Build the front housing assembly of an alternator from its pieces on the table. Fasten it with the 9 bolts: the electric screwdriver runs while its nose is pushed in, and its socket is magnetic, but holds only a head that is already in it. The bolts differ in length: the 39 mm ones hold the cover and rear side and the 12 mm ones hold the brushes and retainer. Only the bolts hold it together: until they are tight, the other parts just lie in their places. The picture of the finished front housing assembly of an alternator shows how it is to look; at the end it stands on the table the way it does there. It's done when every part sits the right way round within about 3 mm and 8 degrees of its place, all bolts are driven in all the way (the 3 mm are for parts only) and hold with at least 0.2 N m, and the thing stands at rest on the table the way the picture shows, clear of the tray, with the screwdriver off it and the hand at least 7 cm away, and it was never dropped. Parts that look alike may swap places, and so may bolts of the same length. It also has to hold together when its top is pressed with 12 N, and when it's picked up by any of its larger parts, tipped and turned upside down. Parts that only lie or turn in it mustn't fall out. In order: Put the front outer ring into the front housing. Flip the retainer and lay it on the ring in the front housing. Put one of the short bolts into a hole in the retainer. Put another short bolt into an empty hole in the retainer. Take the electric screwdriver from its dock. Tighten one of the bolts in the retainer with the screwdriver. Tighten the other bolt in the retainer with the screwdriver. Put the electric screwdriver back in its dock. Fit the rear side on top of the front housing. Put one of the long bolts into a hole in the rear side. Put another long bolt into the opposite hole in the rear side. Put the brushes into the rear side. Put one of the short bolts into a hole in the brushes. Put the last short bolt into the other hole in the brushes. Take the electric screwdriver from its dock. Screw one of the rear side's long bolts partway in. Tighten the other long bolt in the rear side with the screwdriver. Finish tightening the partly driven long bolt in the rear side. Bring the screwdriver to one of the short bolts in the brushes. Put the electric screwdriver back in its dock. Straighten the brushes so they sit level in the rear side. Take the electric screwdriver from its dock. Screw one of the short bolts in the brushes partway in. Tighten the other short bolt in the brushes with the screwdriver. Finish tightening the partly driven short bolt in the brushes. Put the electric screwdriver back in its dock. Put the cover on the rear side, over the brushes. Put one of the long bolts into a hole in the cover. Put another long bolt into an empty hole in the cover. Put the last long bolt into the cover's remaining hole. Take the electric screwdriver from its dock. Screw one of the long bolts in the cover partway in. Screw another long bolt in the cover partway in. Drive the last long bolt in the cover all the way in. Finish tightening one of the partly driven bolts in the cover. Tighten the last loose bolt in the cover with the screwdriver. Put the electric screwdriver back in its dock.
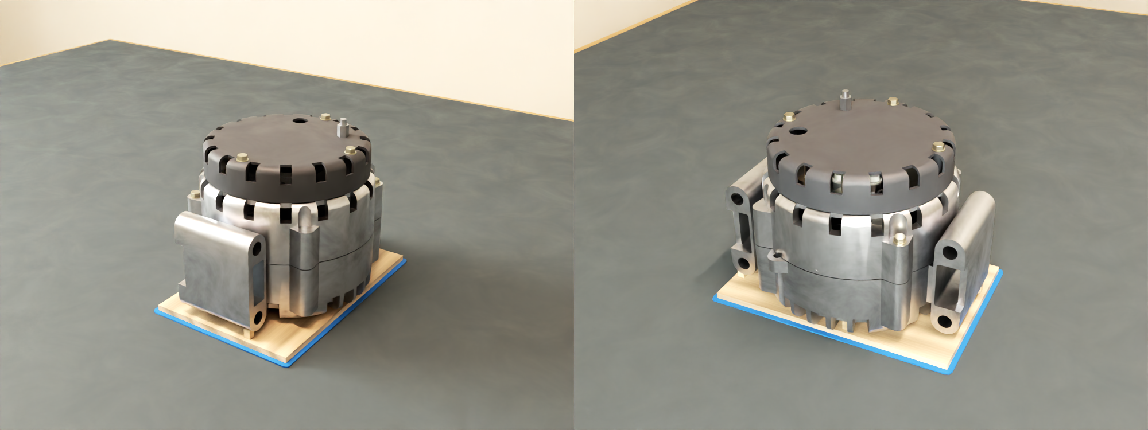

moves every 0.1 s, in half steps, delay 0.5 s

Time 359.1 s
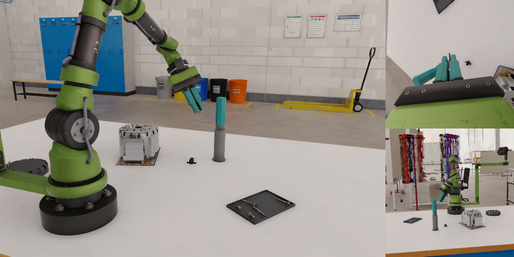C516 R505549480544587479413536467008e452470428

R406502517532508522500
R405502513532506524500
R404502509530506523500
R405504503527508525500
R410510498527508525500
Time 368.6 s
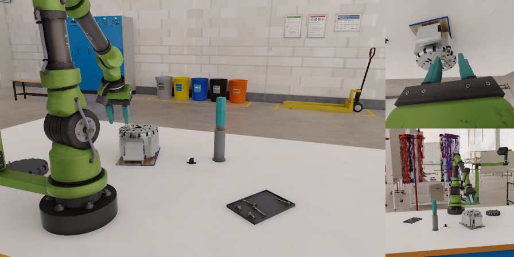C516 R441561492498591541400498499040e432466404

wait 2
R502498500500502500504
R516490500498508500500
R535478500494516499500
R555472500490524500500
R568472499487530501500
R574480498487532503500
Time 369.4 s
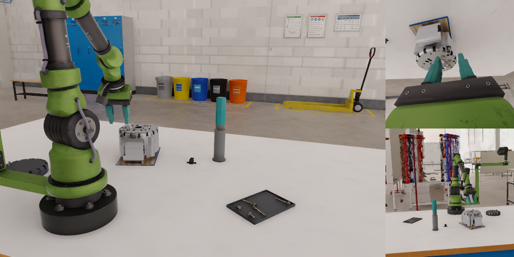C516 R441561492498591541400498500040e432466404

R579490497485534503500
R579500497485534503500
R577506497487534503500
R575512497487534505500
R575518497487536505500
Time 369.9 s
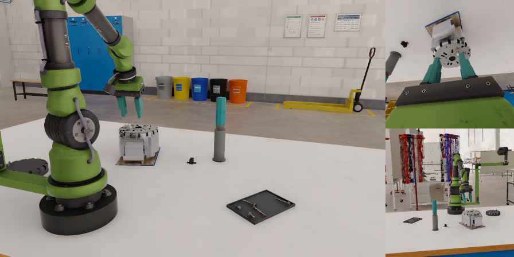C516 R454555492505594534402498520044e432466405

R575526497488536506500
R574532498488534508500
R574540500488534508500
R571546502490534508500
R569554502492532508500
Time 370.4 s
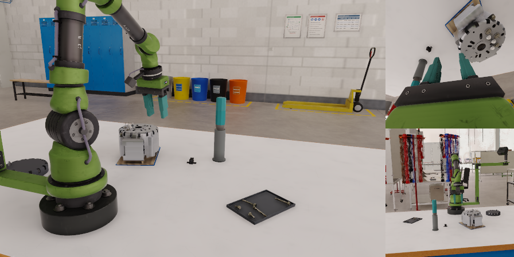C516 R476556491509598518414499550044e441466415

R566560501492530508500
R549554501494524507500
R533540501497516503500
R518522500498508502500
hold
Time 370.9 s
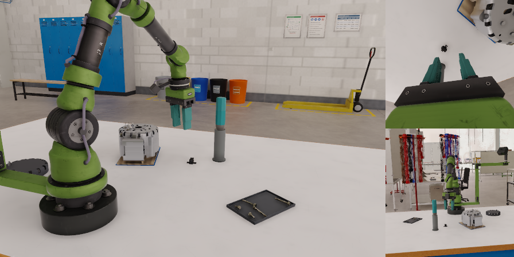C516 R496567491505600505435500576044e456471428

hold
hold
hold
hold
hold
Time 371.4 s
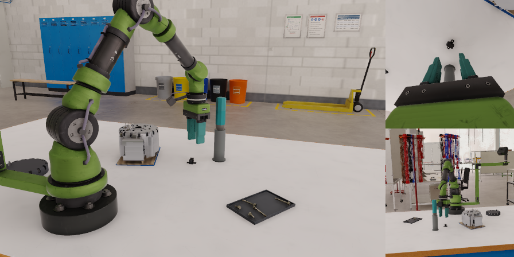C516 R506578491500600500448501585044e467478438

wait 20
R500500500500500500490
R500502500500492500500
R498504500500484500500
R496508499500474500500e510502492
R494510499502468500500
R494510499502464500500
R494510499500462500500
R495512497498462500500
R494512499500462500500
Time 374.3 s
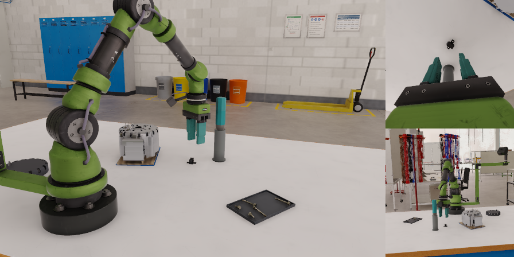C516 R505578491501600500443501582041e467478437

R494512499500462500500
R494512499500462500500
R495510497500464500500
R497510497500466500500
R496508499500474500500
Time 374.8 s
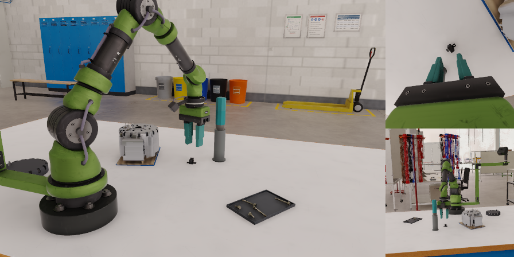C516 R504581490501600500419500558034e470479436

R498506500500482500500
R500504500500490500500
hold
hold
hold
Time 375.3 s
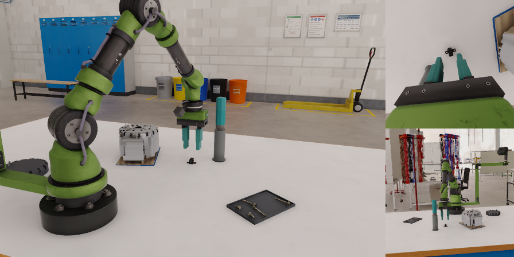C516 R502584490501600500404500527034e472480435

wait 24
R500506500500500500490
R500524500
R500538500
R500540500
R500534500
